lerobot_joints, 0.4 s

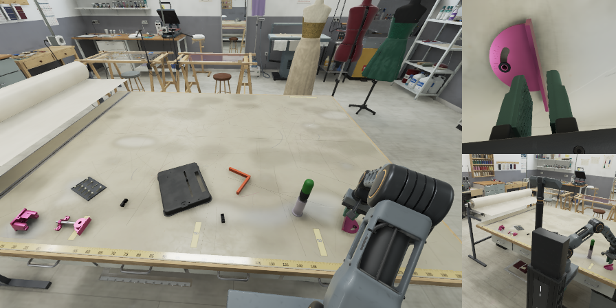R joints 33 48 86 1 49 -3, 495 -279 820, -3 3 -100, 51 86 1, 19. Torso joints 465. Base. Camera 24 174 1502, 76 7 -64, 9 -100 0
{"j1.pos": 32.9, "j2.pos": 47.7, "j3.pos": 85.8, "j4.pos": 0.8, "j5.pos": 48.9, "j6.pos": -3.0, "grip.pos": 20, "t1.pos": 464.9, "forward.pos": 0.0, "left.pos": 0.0, "turn_left.pos": 0.0}

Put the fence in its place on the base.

{"j1.pos": 33.1, "j2.pos": 48.3, "j3.pos": 86.4, "j4.pos": 1.2, "j5.pos": 47.3, "j6.pos": -3.5, "grip.pos": 20, "t1.pos": 464.8, "forward.pos": 0.3, "left.pos": 0.0, "turn_left.pos": 0.0}
